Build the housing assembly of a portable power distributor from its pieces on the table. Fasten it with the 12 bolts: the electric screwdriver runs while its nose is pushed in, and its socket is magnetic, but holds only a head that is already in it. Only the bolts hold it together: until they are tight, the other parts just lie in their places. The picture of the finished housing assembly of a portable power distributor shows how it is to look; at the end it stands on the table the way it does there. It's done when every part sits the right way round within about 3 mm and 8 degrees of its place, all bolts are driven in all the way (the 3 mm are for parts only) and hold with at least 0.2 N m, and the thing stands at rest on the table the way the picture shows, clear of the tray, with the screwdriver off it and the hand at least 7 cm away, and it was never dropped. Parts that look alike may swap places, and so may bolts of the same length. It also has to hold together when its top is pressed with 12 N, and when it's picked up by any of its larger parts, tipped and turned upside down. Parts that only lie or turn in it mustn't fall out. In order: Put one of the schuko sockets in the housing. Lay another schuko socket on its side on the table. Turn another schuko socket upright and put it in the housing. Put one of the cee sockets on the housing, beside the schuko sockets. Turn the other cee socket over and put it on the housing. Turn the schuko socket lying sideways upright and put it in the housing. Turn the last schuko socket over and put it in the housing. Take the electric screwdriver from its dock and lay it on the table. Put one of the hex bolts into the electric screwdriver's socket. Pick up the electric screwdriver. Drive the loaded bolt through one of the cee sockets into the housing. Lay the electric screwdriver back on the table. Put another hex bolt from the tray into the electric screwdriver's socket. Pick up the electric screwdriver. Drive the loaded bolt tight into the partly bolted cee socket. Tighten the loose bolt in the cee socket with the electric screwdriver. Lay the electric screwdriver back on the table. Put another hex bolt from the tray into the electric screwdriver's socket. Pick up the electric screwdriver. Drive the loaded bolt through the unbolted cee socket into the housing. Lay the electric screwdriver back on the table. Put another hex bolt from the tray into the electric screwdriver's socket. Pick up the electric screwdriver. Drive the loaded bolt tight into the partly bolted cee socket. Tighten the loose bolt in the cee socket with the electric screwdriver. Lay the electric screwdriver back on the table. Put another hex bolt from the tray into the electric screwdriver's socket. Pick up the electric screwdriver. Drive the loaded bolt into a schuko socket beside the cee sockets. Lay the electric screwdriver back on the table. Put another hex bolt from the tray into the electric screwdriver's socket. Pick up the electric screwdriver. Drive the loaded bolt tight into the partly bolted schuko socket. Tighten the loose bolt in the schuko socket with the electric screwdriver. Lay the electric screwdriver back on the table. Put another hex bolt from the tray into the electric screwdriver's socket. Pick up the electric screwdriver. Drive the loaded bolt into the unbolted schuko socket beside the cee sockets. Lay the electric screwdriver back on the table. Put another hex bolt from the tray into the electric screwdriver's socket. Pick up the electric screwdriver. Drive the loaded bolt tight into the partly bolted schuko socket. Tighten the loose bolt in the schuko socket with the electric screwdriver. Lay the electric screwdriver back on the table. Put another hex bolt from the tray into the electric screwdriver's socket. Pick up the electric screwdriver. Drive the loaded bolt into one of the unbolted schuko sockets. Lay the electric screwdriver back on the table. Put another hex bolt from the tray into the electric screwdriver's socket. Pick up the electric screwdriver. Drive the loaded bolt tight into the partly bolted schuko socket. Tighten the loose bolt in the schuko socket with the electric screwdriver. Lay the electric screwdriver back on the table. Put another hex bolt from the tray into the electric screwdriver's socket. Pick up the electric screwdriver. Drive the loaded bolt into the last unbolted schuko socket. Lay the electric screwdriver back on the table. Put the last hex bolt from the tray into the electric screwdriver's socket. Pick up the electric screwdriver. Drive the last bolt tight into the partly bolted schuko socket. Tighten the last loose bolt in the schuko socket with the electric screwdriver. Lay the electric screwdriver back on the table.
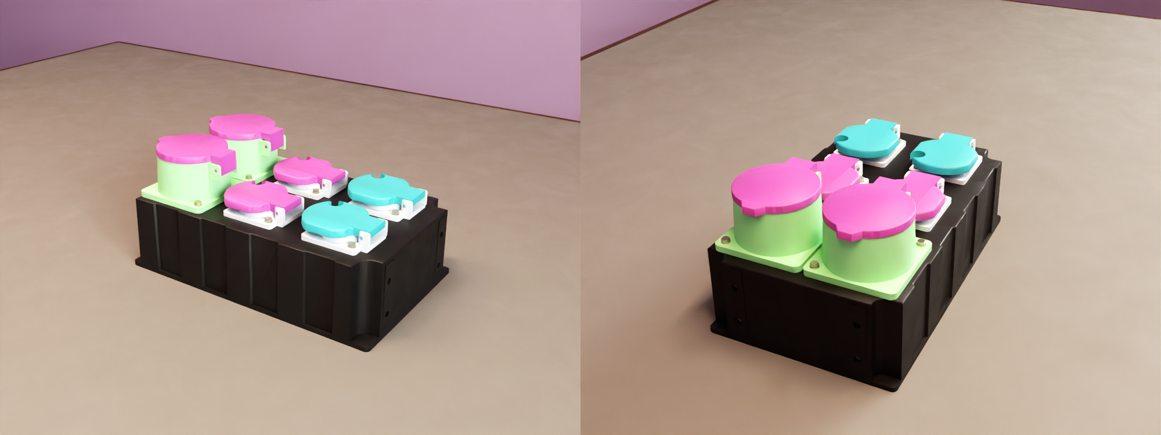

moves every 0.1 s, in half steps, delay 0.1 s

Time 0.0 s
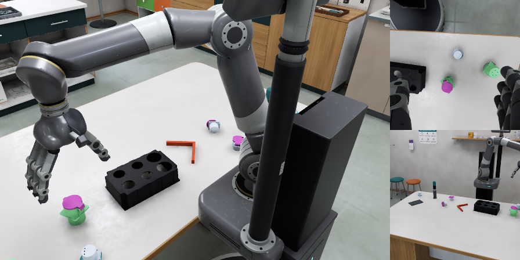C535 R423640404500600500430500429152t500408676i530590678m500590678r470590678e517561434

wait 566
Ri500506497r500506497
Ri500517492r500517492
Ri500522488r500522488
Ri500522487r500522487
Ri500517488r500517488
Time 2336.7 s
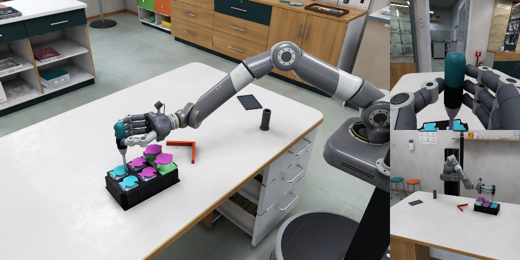C535 R438670480414500449449500586030t500471676i530524678m500524678r470524678e579614528

R506496502
R500498506499500502500
R497498503
R497498497
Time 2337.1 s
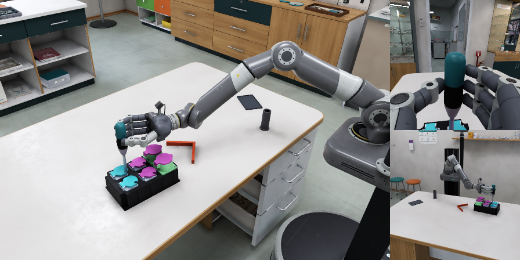C535 R439669481414500450450500586030t500471676i530524678m500524678r470524678e579614529

R501496496
R505498497
R506498502
R502498504
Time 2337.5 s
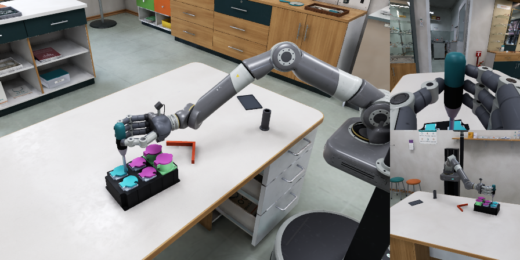C535 R438670480414500450450500586030t500471676i530524678m500524678r470524678e579614528

hold
R498500499
hold
hold
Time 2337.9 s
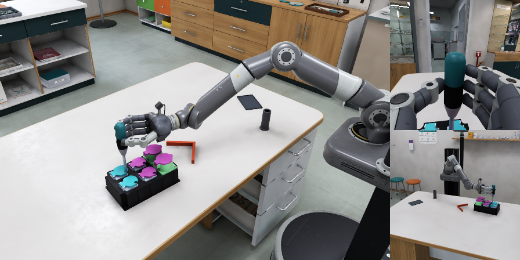C535 R438670481414500450450500586030t500471676i530524678m500524678r470524678e579614529

hold
hold
hold
hold
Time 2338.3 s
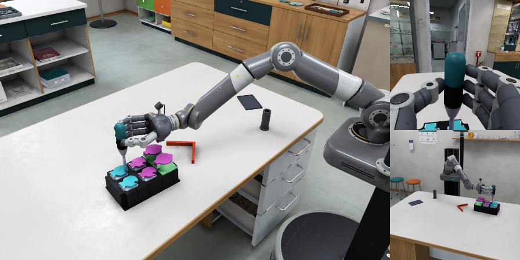C535 R438670480414500450450500586030t500471676i530524678m500524678r470524678e579615528

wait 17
Ri500486495
hold
hold
Rm500485495
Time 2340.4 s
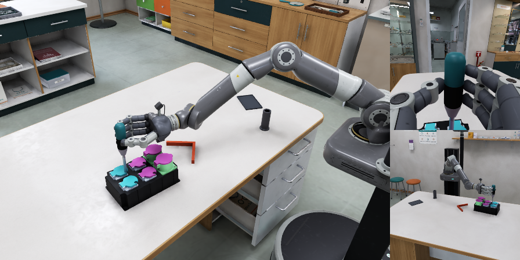C535 R438670480414500450450500586030t500471676i530524678m500524678r470524678e579615528

hold
hold
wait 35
R502500501
R503502503
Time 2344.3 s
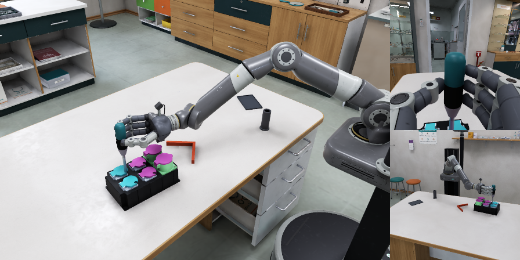C535 R438670480414500450450500586030t500471676i530524678m500524678r470524678e579614529

R505504504
hold
R496498502
R496498499
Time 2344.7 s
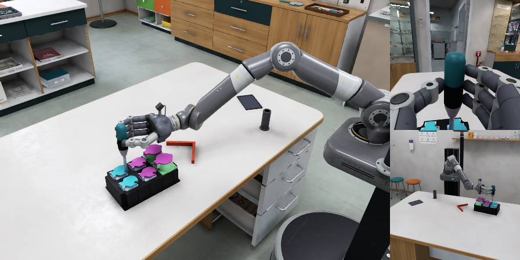C535 R438671481414500450450500586030t500471676i530524678m500524678r470524678e579615529

R501500496
R505498497
R507498501
R502498504
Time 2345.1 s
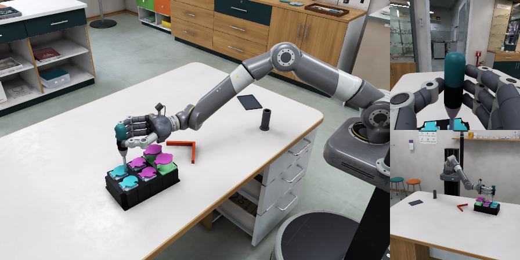C535 R439671481414500450450500586030t500471676i530524677m500524678r470524678e579615529

R496498505i500487496
R496498499
R500498494
R505498497
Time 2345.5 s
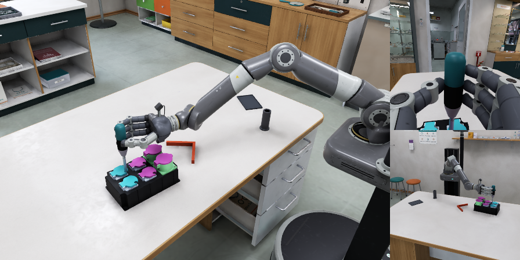C535 R438671481414500449449500586030t500471676i530524678m500524678r470524678e579615529

R507500504
R503498505
R495498503
R494498498
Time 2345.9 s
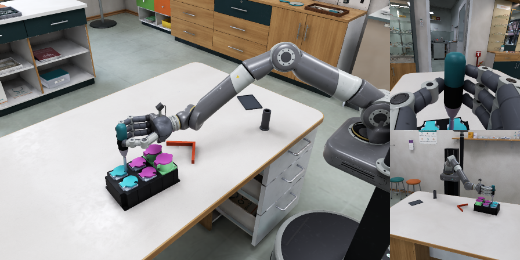C535 R439671481414499450450500586030t500471676i530524678m500524678r470524678e579615529

R500498494
R503498497
R503500503
hold
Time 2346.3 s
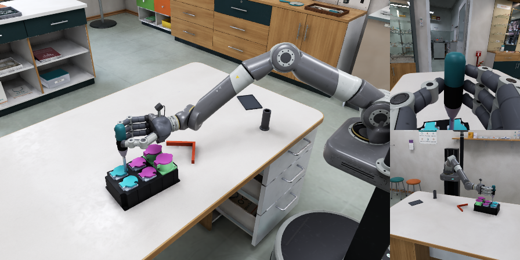C535 R438671480414500450450500586030t500471676i530524678m500524678r470524678e579615528

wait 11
R501498498
hold
R500496500
R500498503
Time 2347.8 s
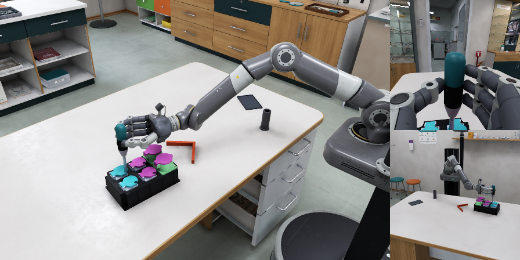C535 R439671481414500450450500586030t500471676i530524678m500524678r470524678e579615529

R500500503
R498500499
R498502496
R504502495
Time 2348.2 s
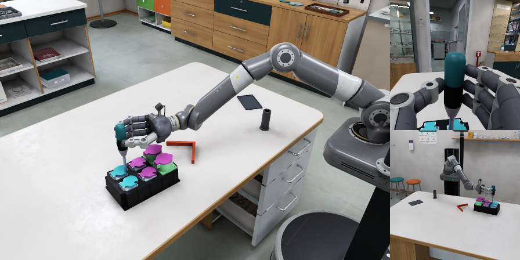C535 R438671481414499450450500586030t500471676i530524678m500524678r470524678e578615529

R507502498
R505502504
R500502506
R496502502
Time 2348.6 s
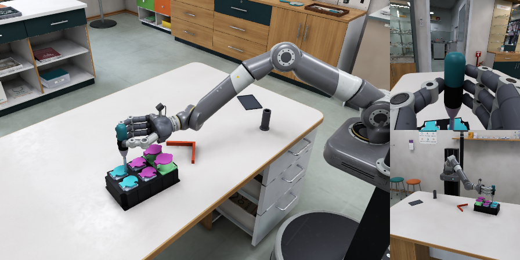C535 R439671481414499450450500586030t500471676i530524678m500524678r470524678e579615529

R495502496
R501502496
R505502497
R503504503
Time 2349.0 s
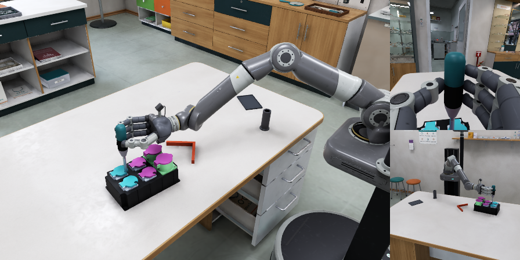C535 R439671480414499450450500586030t500471676i530524678m500524678r470524678e579615529

R499504507
R495502503
R494502498
R501504493
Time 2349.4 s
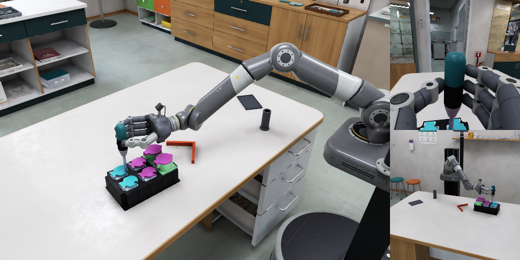C535 R438671481414499449449500586030t500471676i530524678m500524678r470523678e578616529

R507504495
R503502500
R497502503
R497504503
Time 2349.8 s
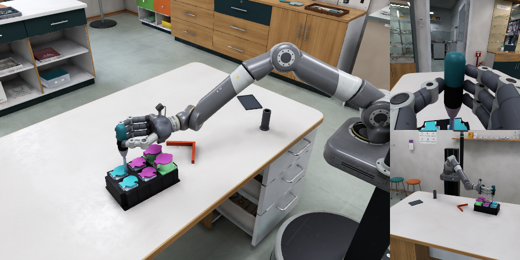C535 R439671481414499450450500586030t500471676i530524678m500524678r470524678e579615529

hold
hold
hold
hold
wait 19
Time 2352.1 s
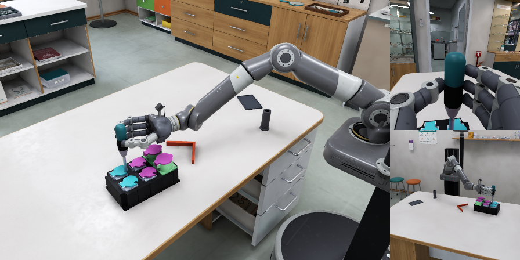C535 R439671481414499450450500586030t500471676i530524678m500524678r470524678e578616529

hold
hold
hold
hold
hold
hold
hold
hold
hold
hold
hold
hold
Ri500486495
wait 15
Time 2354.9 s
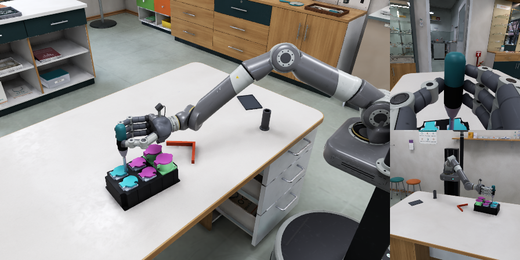C535 R439671481414499450450500586030t500471676i530524678m500524678r470524678e578616529

hold
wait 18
R502508501
R503512503
R502514501
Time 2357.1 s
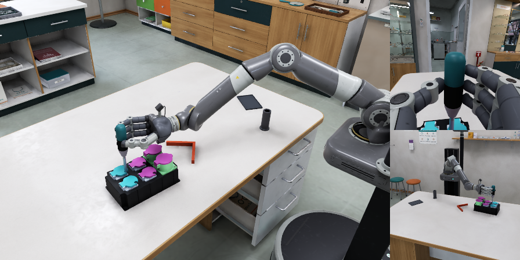C535 R439672481414499449449500586030t500471676i530524678m500524678r470524678e578616529

R500514500
R500516500
hold
R502516501
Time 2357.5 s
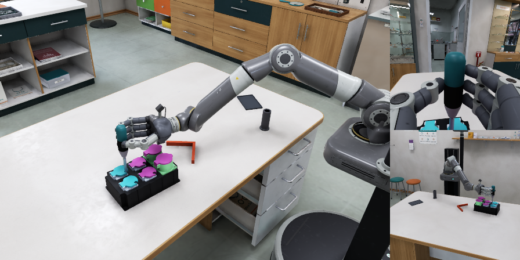C535 R439672481414499450450500586030t500471676i530524678m500524678r470524678e578617529

R500518500
R500518500
hold
R500518500
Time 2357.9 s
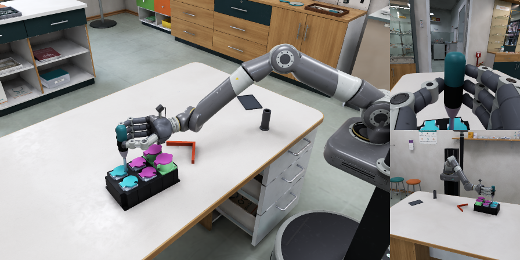C535 R439672481414498450450500586030t500471676i530524678m500524678r470524678e578617529

hold
R500518500
hold
hold
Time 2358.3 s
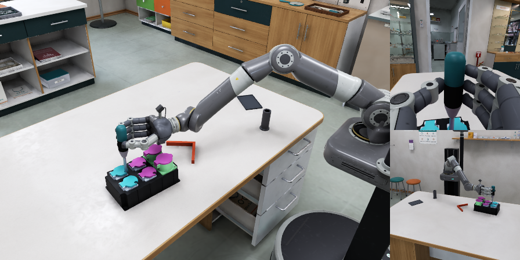C535 R439673481414498450449500586030t500471676i530524678m500524678r470524678e578617529

R500518500
hold
R500518500
hold
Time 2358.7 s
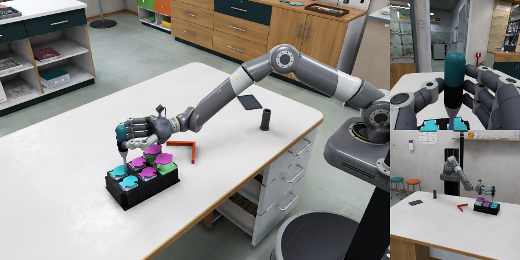C535 R439673481414498450449500586030t500471676i530524678m500524678r470524678e578617529

R502518501
hold
R500518500
hold
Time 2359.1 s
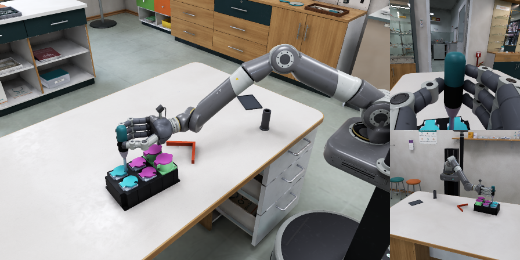C535 R439673481414498450450500586030t500471676i530524678m500524678r470524678e578617529

hold
Re496500489
hold
hold
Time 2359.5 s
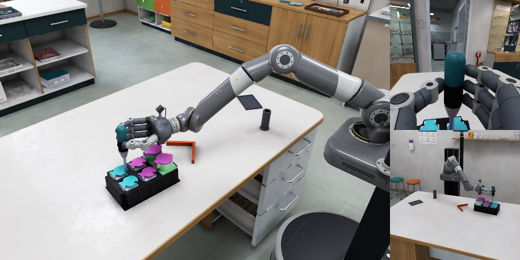C535 R439673481414498449449500586030t500471676i530524678m500524678r470524678e578617528

R500518503
hold
hold
R500518500
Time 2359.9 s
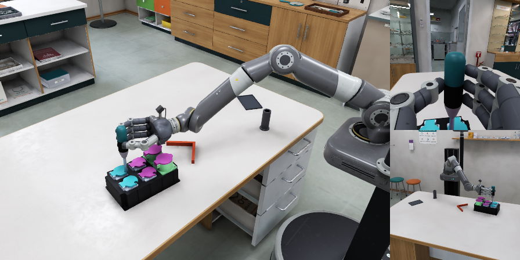C535 R439673481414498449449500586030t500471676i530524678m500524678r470524678e578617527

R502520501
hold
hold
R499518502
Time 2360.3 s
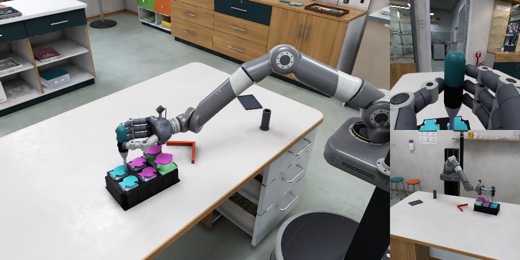C535 R439673481414498449449500586030t500471676i530524678m500524678r470524678e578617527

hold
Rr500484494
R502520501
hold
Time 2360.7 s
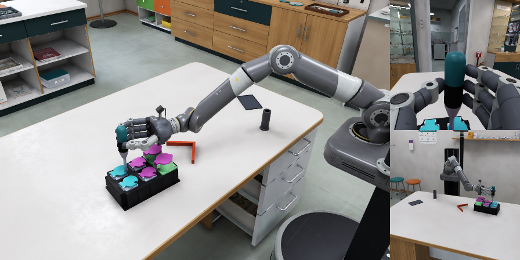C535 R439673481414498449449500586030t500471676i530524678m500524678r470524678e578617527

hold
hold
Rr500485495
hold
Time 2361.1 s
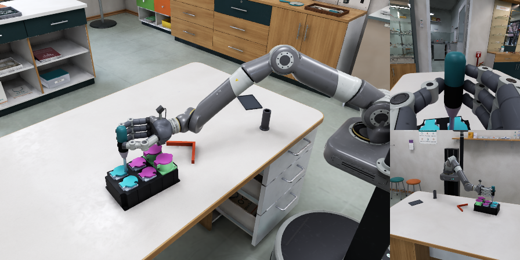C535 R439673481414498449449500586030t500471676i530524678m500524678r470524678e578617527

hold
hold
hold
R499514502
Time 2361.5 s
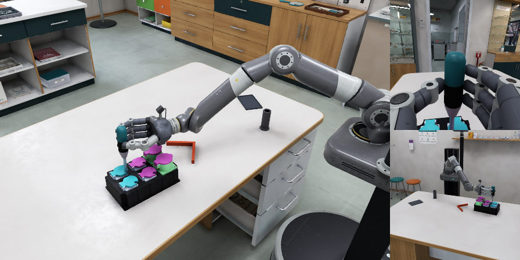C535 R439673481414498449449500586030t500471676i530524678m500524678r470524678e578617527

R499478502
R497438503
R500438503
R502464501
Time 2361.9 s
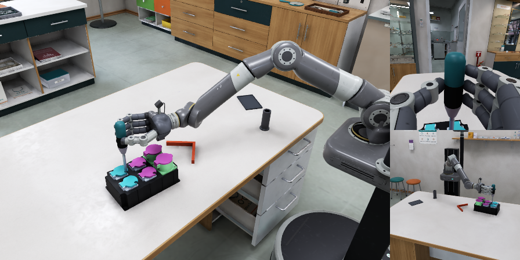C535 R438666481414499449449500586030t500471676i530524678m500524678r470524678e579613527

hold
hold
R502496501
hold
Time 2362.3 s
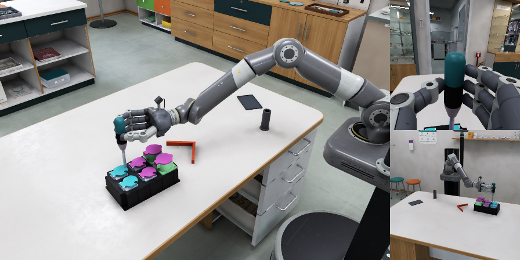C535 R439664481414500449449500586030t500471676i530524678m500524678r470524678e580610527

hold
hold
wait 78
R490494499
R477492499
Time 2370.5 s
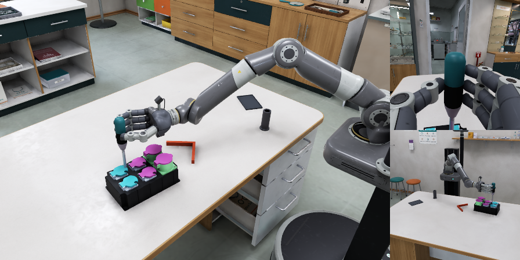C535 R439664481414500449449500586030t500471676i530524678m500524678r470524678e580610527

R457492501
R442492504
R449500504501502498500
R471508504
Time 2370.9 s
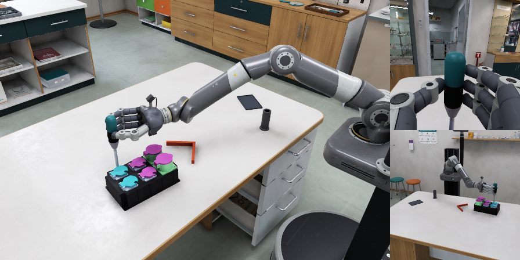C535 R428663482414500449449500586030t500471676i530524678m500524678r470524678e575620524

R489504501
hold
hold
R502498501
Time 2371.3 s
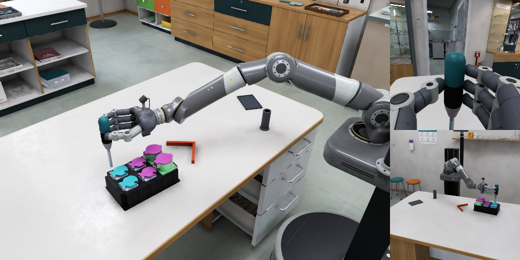C535 R425665482413501450450500587030t500471676i530524678m500524678r470524678e574622523

hold
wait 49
R500500500
R499504502
R499510502
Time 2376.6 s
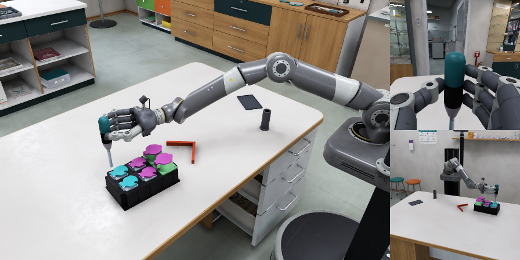C535 R425665482413501450450500587030t500471676i530524678m500524678r470524678e574622523

R499514502
R500514500
R500512500
R500510500
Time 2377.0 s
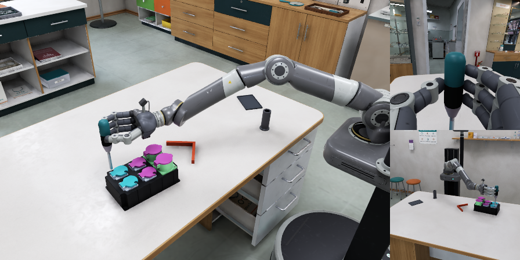C535 R425668482413501450450500587030t500471676i530524678m500524678r470524678e574625523

R501512498
R501510498
R500506500
hold
